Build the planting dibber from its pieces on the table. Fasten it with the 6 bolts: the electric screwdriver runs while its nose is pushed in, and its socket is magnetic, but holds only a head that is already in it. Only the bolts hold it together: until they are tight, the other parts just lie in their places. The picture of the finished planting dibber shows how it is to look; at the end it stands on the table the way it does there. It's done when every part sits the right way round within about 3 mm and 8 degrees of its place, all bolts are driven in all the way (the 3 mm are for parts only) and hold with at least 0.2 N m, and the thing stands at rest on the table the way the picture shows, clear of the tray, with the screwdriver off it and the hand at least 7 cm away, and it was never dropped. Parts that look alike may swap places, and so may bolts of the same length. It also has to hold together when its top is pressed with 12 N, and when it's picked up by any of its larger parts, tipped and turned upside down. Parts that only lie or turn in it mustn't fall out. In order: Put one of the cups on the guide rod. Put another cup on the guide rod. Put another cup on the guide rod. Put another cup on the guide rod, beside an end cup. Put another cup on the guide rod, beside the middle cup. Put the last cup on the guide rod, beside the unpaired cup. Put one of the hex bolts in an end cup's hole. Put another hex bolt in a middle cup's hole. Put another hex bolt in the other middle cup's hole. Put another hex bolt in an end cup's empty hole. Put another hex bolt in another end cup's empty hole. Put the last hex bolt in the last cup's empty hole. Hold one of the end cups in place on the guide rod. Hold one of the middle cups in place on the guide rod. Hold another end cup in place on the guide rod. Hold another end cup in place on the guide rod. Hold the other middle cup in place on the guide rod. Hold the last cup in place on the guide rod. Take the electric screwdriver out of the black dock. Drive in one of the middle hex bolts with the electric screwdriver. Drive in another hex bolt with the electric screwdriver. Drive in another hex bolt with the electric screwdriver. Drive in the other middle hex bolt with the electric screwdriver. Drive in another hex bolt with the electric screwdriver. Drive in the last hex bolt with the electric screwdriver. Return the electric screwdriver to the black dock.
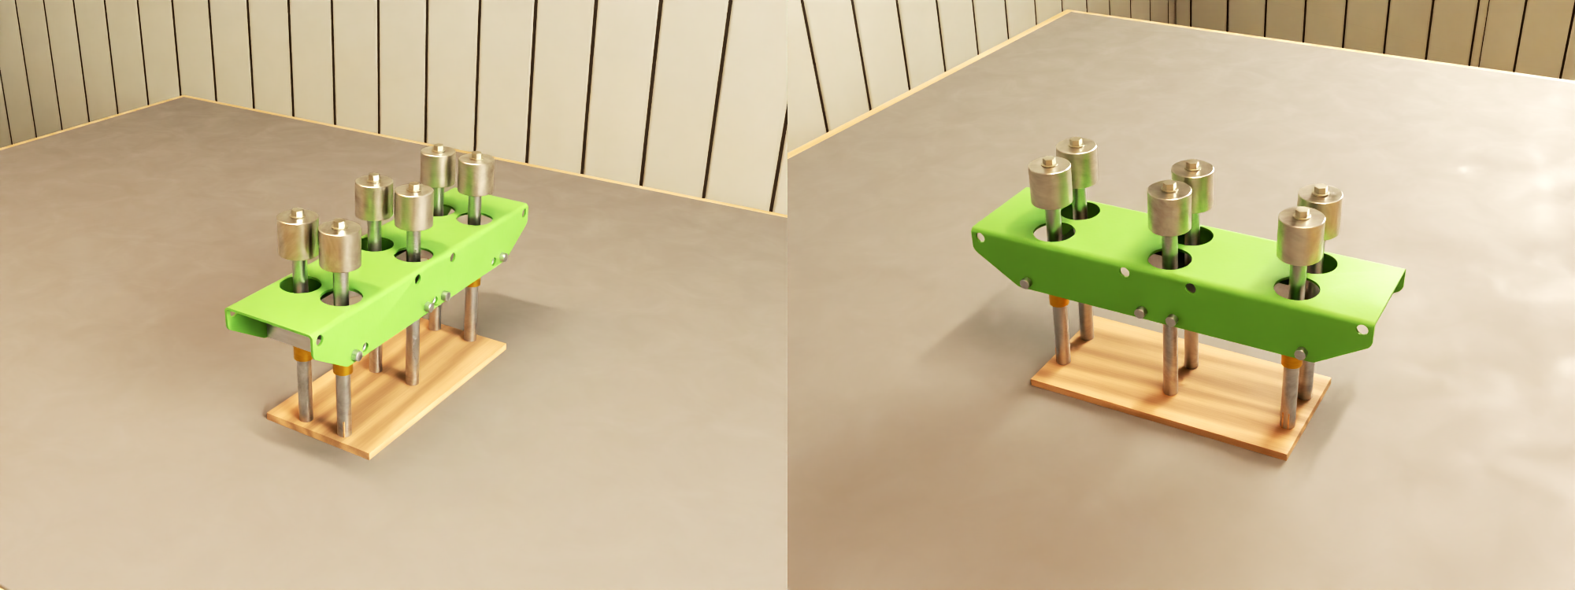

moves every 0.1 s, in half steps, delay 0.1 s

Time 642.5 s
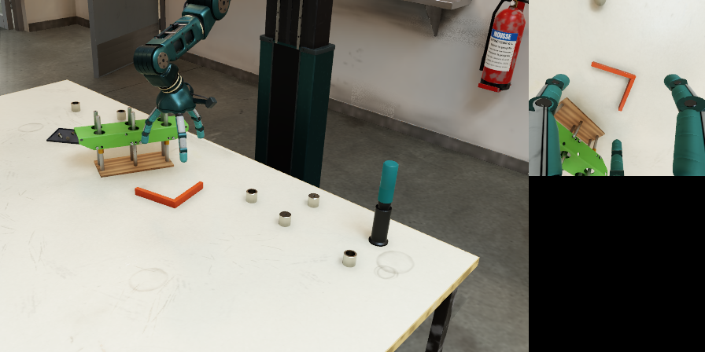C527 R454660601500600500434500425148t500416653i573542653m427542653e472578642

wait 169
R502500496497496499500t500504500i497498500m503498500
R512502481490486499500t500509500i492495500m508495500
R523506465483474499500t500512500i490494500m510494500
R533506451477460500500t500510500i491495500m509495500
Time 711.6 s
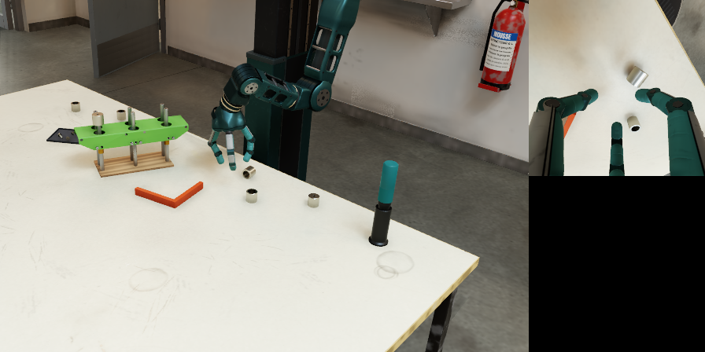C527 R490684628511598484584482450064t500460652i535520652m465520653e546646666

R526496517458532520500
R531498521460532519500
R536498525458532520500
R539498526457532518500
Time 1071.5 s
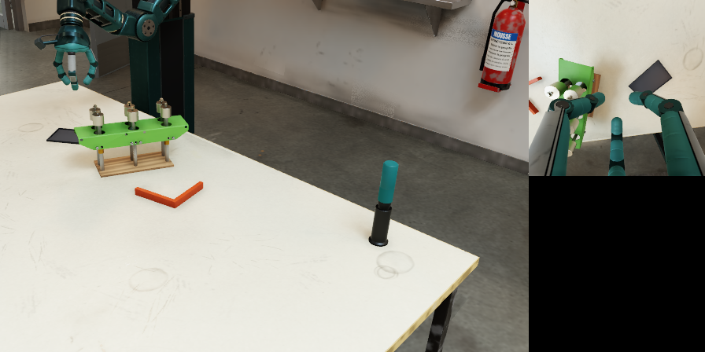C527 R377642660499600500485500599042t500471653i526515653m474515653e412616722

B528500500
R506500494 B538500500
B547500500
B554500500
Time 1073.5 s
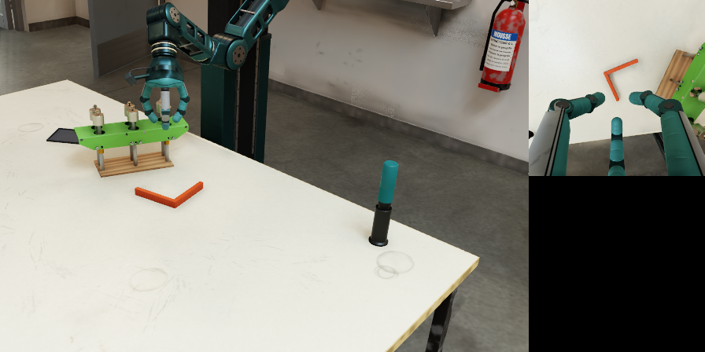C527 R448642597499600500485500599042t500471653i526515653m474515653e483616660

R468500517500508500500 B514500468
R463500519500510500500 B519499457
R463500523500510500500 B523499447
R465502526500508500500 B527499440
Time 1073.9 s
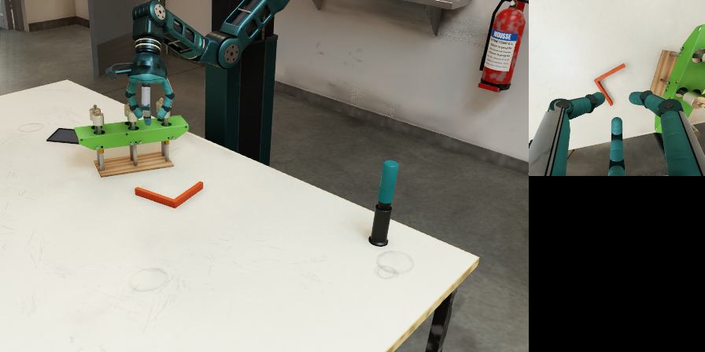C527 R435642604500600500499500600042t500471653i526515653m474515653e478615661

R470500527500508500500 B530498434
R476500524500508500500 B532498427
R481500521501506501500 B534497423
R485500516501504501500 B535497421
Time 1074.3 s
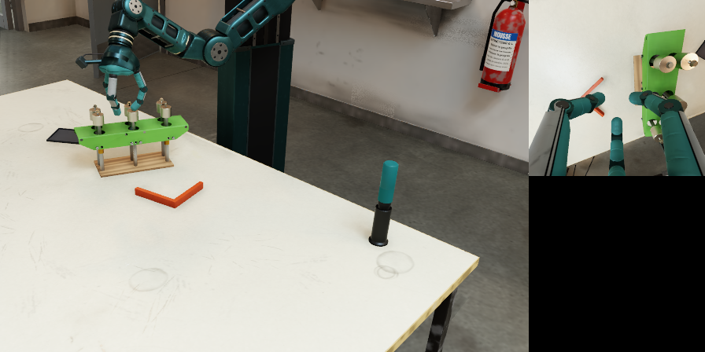C527 R416642618500600500525500597042t500471653i526515653m474515653e472614663

R489500514500504500500 B536497420
B536497421
B535497423
R502500496 B533497426
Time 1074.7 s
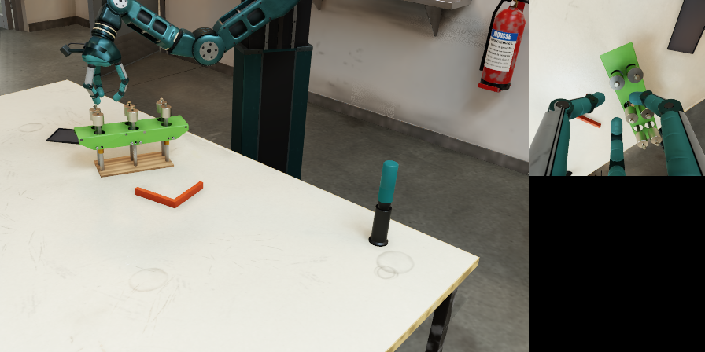C527 R402642636500600500549500587042t500471653i526515653m474515653e468614664

R504500491500498500500 B531498432
R505500483500496500500 B528498439
R507500475500494500500 B525498445
R506500473500494500500 B521499453
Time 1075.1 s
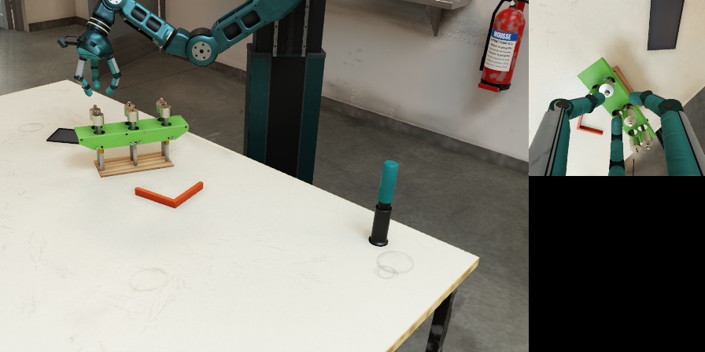C527 R395642648500600500565500576042t500471653i526515653m474515653e465614663

R506500468500492500500 B516499464
R508500463500492500500 B512499474
R508500459500492500500 B507499483
R510500457500492500500
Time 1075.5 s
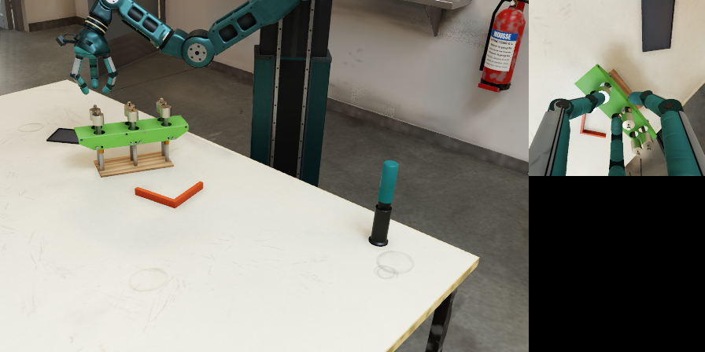C527 R393642650500600500570500572042t500471653i526515653m474515653e464615660

R509500459500490500500
R507500471
R505498483500496500500
hold
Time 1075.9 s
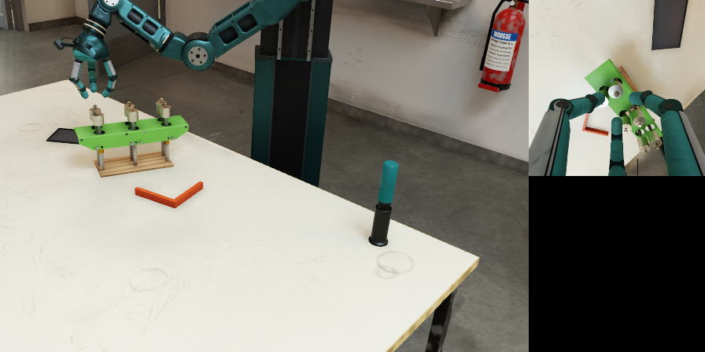C527 R394642642500600500566500575042t500471653i526515653m474515653e464615656

R501500496
R500500498
hold
hold
hold
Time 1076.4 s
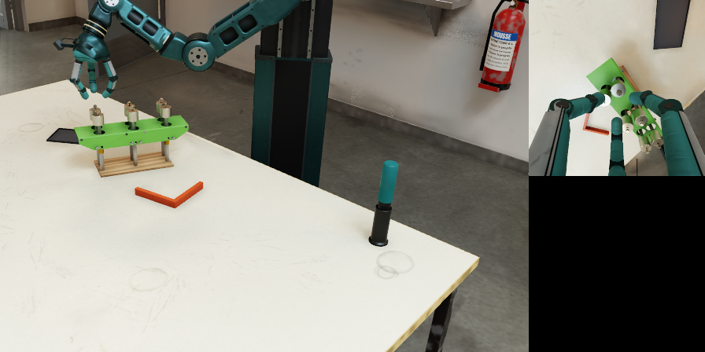C527 R395642641500600500566500575042t500471653i526515653m474515653e464616655

hold
E506500
E527500
E559500
E591500
E612500
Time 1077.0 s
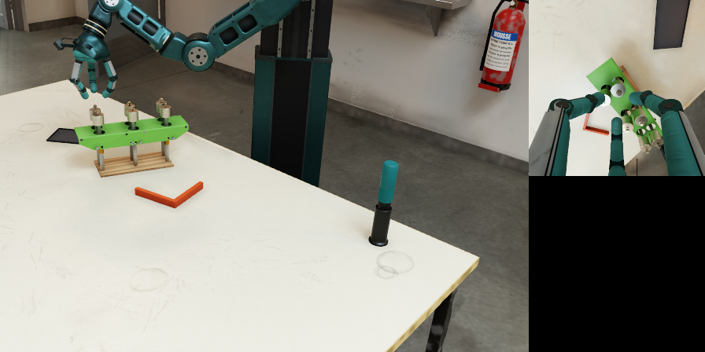C527 R395642641500600500566500575042t500471653i526515653m474515653e464616656

E616500
E599500
E566500
hold
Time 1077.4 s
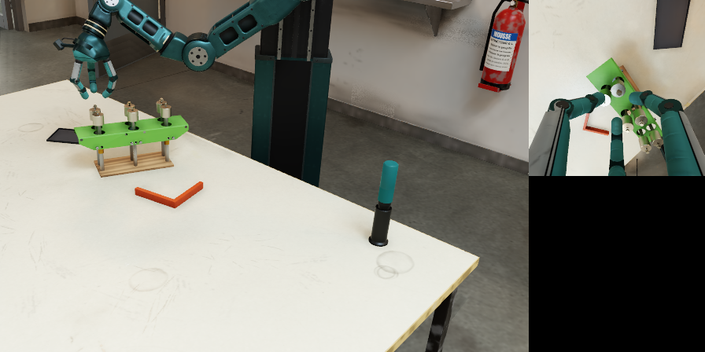C527 R395642641500600500566500575042t500471653i526515653m474515653e464616656

hold
hold
hold
hold
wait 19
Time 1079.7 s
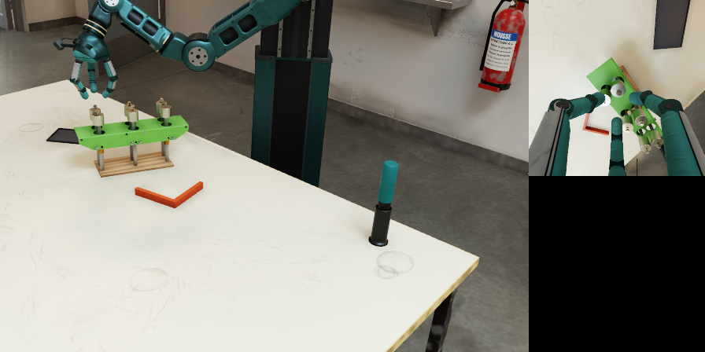C527 R395642641500600500566500575042t500471653i526515653m474515653e464616655

R500502500
R497516503
R495532507
R497532505
R497524503500502500500
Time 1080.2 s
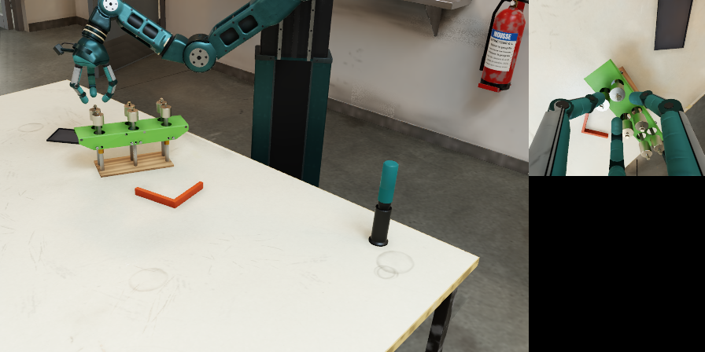C527 R394647642500600500566500575042t500471653i526515653m474515653e465616656

R499514501
hold
hold
hold
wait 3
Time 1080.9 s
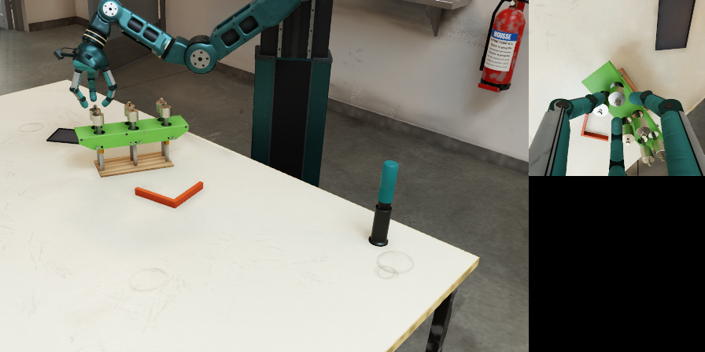C527 R394649642500600501566500575042t500471653i526515653m474515653e466617656

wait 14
R500502500
R501514501
R503526503497500500500
R503528503
R501520501
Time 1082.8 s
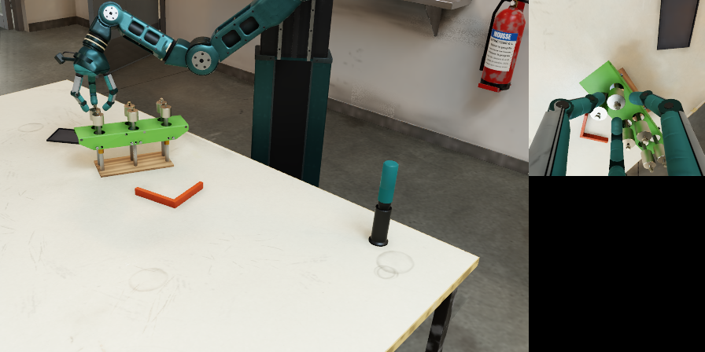C527 R394653643500600499566500575042t500471653i526515653m474515653e467618656

R501514501
R500510500
hold
R500502500
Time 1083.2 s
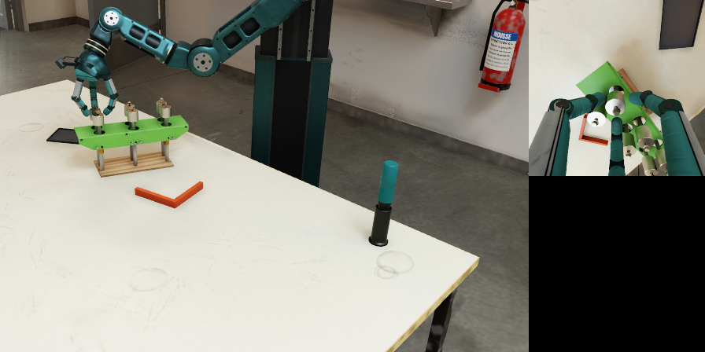C527 R394655643500600499566500575042t500471653i526515653m474515653e468620657

R500502500t500502500i498499500m501499500
Rt500506500i494496500m505497500
Ri494497500
Rt500506500i494496499m505497500
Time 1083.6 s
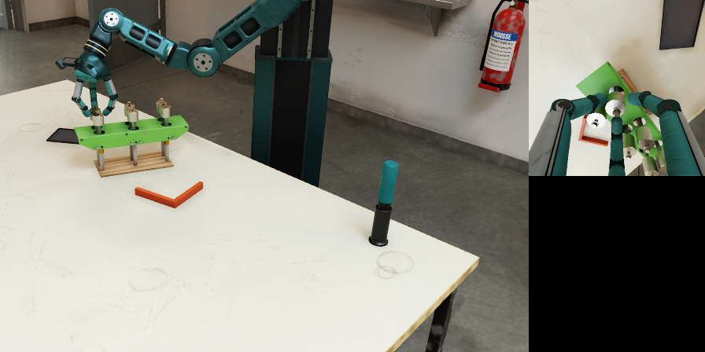C527 R394656643500600499566500575036t500474653i523513653m477514653e468620657

Rt500506499i494496499m505497499
Rt500506499i494497499m505497499
Rt500501500i499499500m505497500
Rt500504498i495497497m504498498
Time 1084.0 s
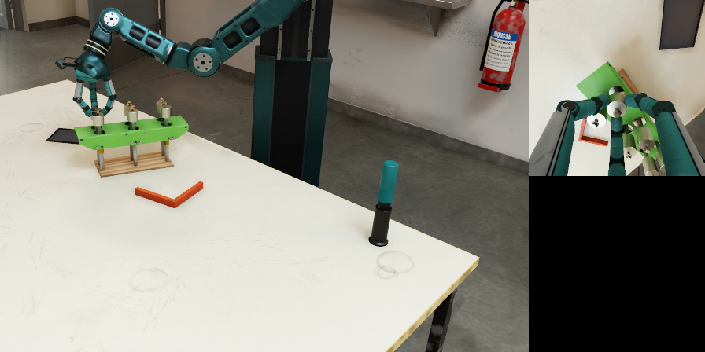C527 R394656643500600499566500575027t500478653i519511653m481511653e468620657

Rt500507496i491495495m508496496
Rt500510496i489493494m509495495
hold
R500498500t500508497
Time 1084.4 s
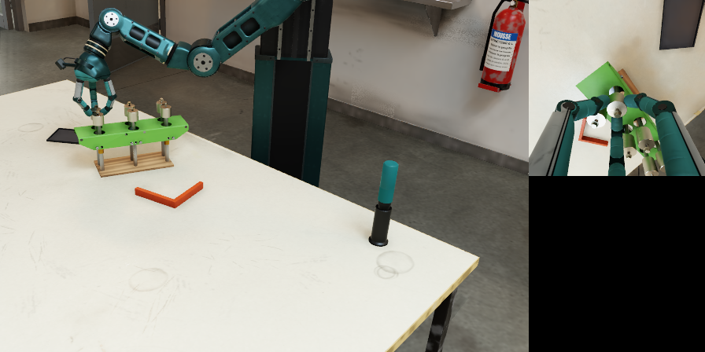C527 R394656643500600499566500575025t500479652i518511652m481511652e468620657

hold
hold
hold
hold
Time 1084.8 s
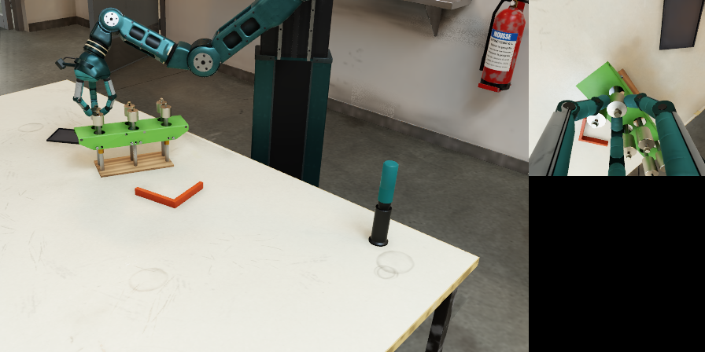C527 R394656643500600499566500575025t500479653i518511652m481511652e468620657

hold
hold
hold
hold
hold
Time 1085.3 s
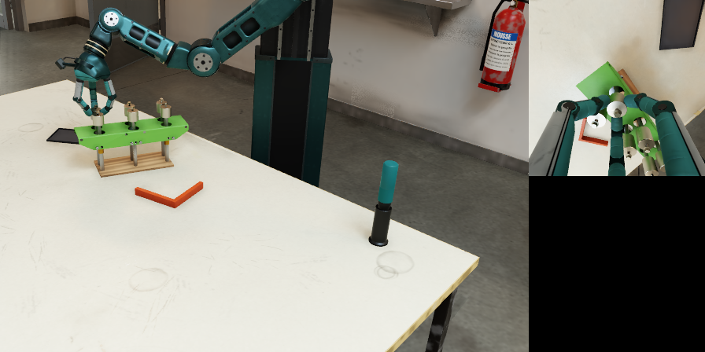C527 R394656643500600499566500575025t500479653i518511652m481511652e468620657

hold
hold
hold
hold
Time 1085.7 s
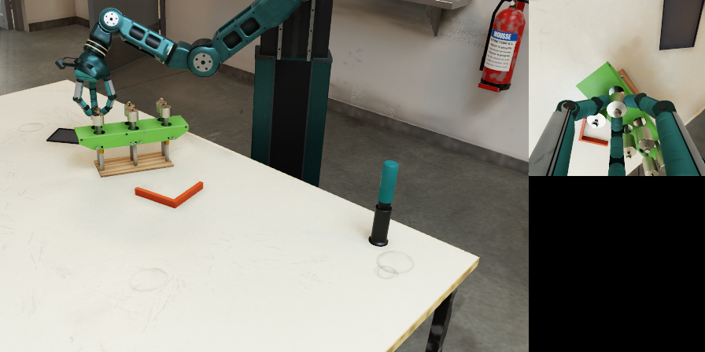C527 R394656643500600499566500575025t500479653i518511652m481511652e468620657

hold
hold
hold
hold
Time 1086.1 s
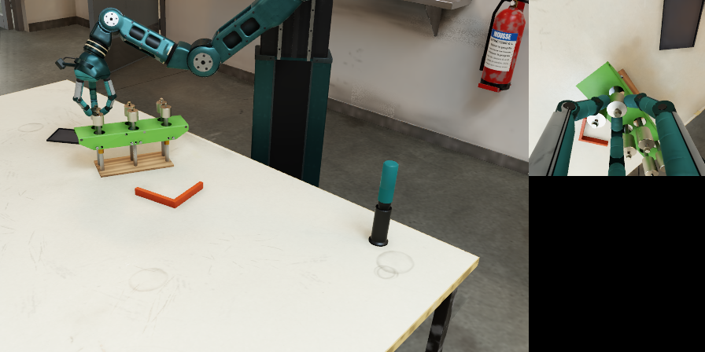C527 R394656643500600499566500575025t500479653i518511652m481511652e468620657

hold
R500498500
hold
R501498499
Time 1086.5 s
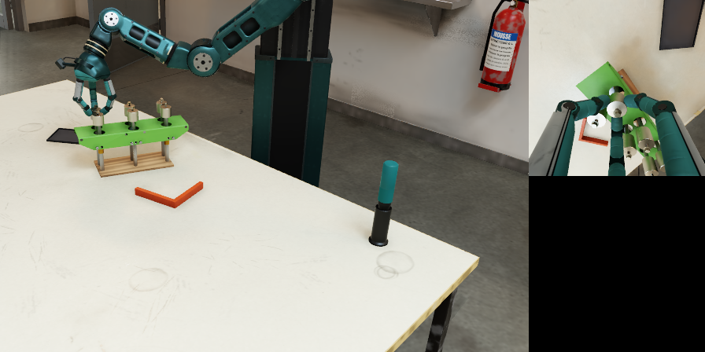C527 R394656643500600499566500575025t500479653i518511652m481511652e468620657

R503498500i490494496
Rm509495496
hold
R499500501
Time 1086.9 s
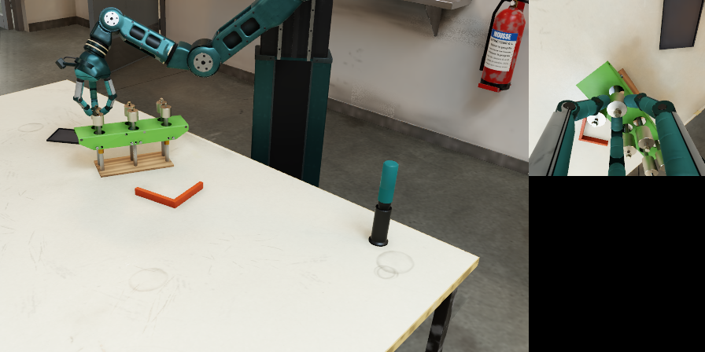C527 R394656643500600499566500575025t500479653i518511653m481511652e468620657

R496500501
R496498501
R496498498i490493495
R499500496i490493495
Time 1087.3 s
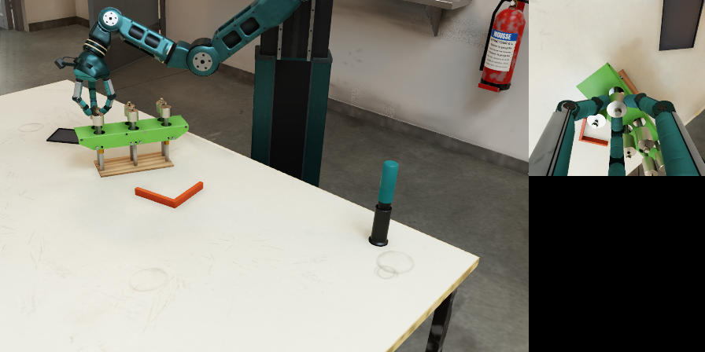C527 R393656643500600499566500575025t500479653i518511653m481511652e467619657

R502500496i490493495
R503500497i490493495
R504500499i490493495
R506500500i490493495
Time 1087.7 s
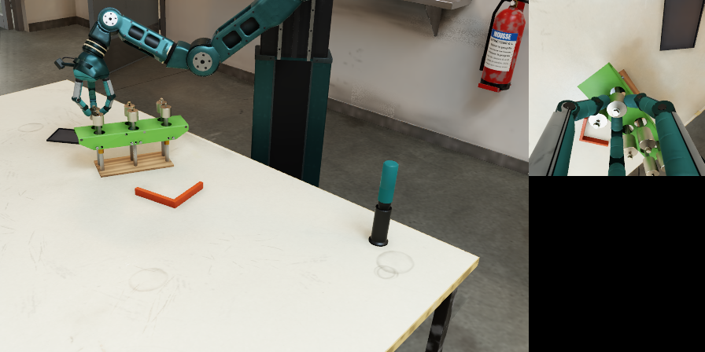C527 R393656642500600499566500575025t500479653i518511653m481511652e467619656

R503498503i490493495
R501498504i490493495
R498498504i490493495
R497500503i490493495
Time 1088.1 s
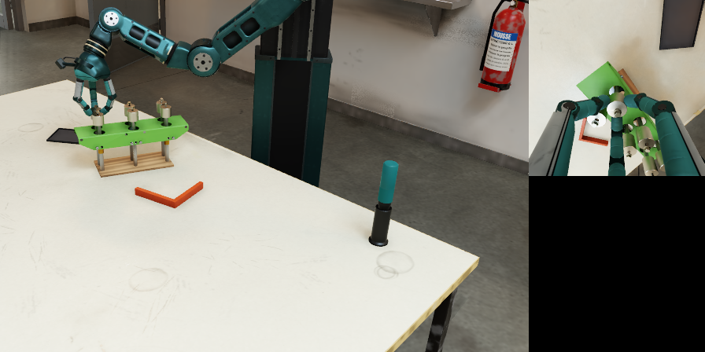C527 R394656643500600499566500575025t500479653i518511653m481511652e468620657

R496500501i490493495
R499500499i490493495
Ri490493495
Ri490493495
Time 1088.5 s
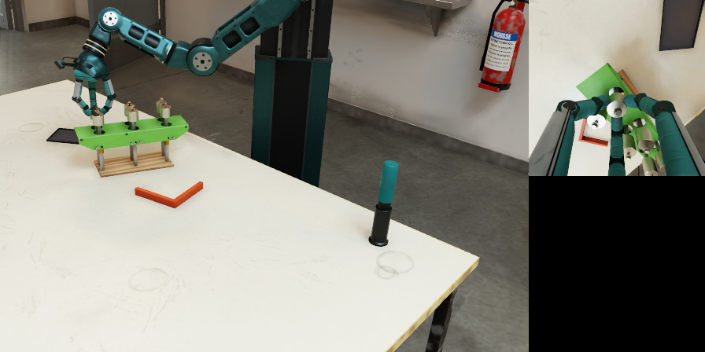C527 R393656643500600499566501575025t500479653i518511653m481511652e467619657

Ri490493495
Ri490493495
R501500499i490493495
Ri490493495
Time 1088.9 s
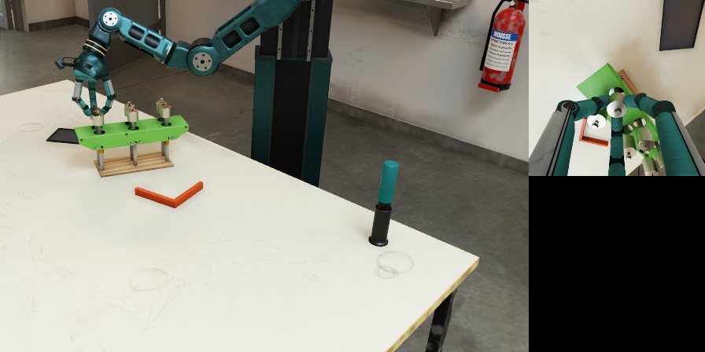C527 R393656643500600499566500575025t500479653i518511653m481511652e467619657

Ri490493495
Ri490493495
Ri490493495
Ri490493495
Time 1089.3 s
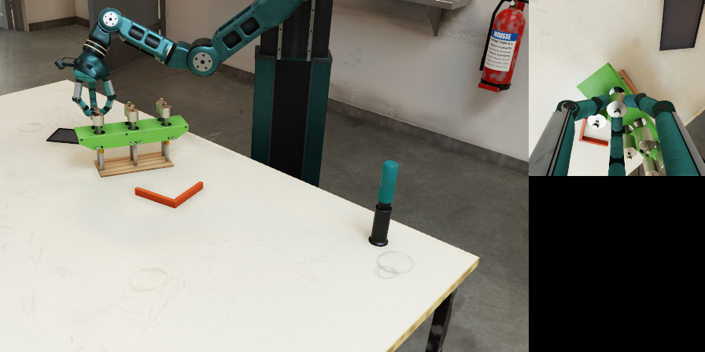C527 R393656643500600499566500575025t500479653i518510653m481511652e468619656

Ri490493495
Ri490493495
Ri490493495
Ri490493495
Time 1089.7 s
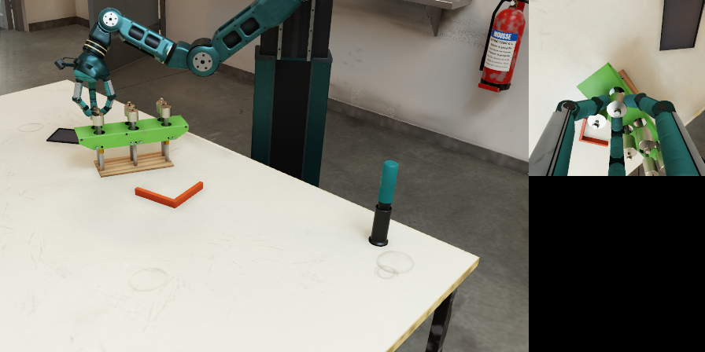C527 R393656643500600499566500575025t500479653i518510653m481511652e468619656

Ri490493495
Ri490493495
Ri490493495
Ri490493495
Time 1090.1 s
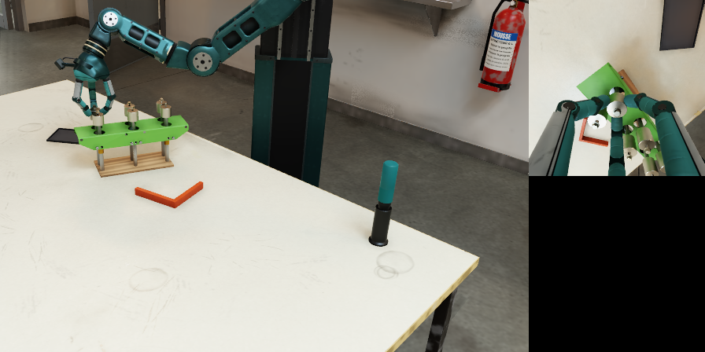C527 R393656643500600499566500575025t500479653i518510653m481511652e468619656

Ri490493495
Ri490493495
Ri490493495
Ri490493495
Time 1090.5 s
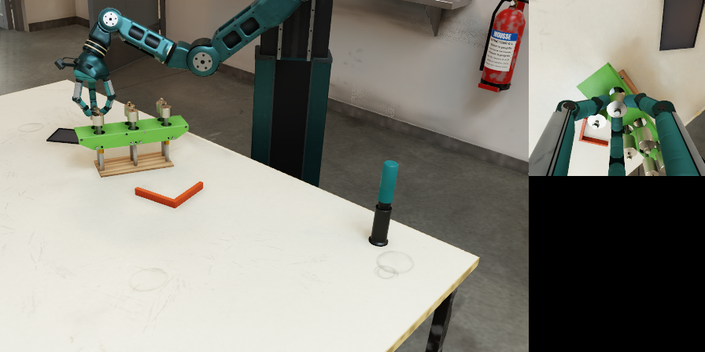C527 R393656643500600499566500575025t500479653i518511653m481511652e468619656

Ri490493495
Ri490493495
Ri490493495
Ri490493495
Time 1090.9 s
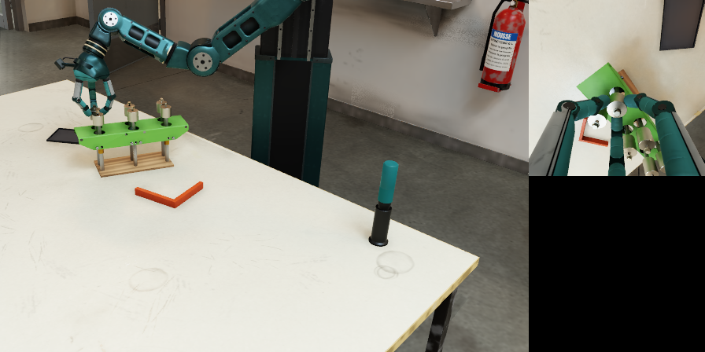C527 R393656643500600499566500575025t500479653i518510653m481511652e468619656

Ri490493495
Ri490493495
R500498500i490493495
Ri490493495
R499498501i490493495
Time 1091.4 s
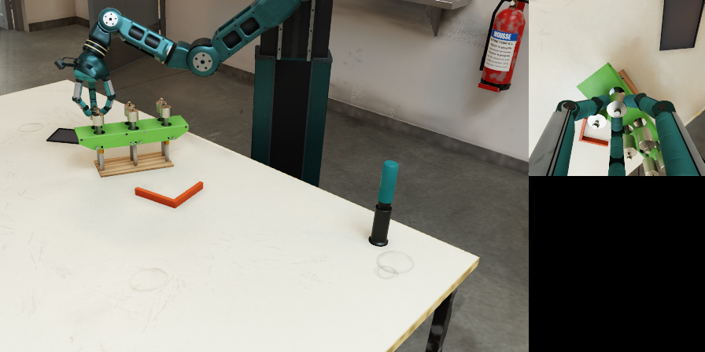C527 R393656643500600499566500575025t500479653i518510653m481511652e467619656

Ri491493495
Ri491493495
Ri491493495
R500498497i491493495
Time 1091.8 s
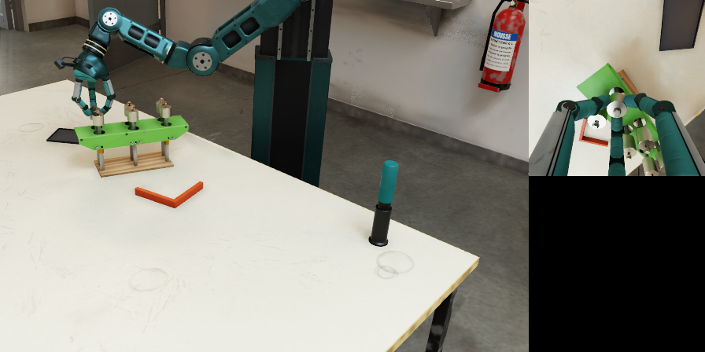C527 R393656643500600499566500575025t500479653i518510653m481511652e467619657

R502498496i491493495
R504500496i491493495
Ri491493495
R504500502i491493495
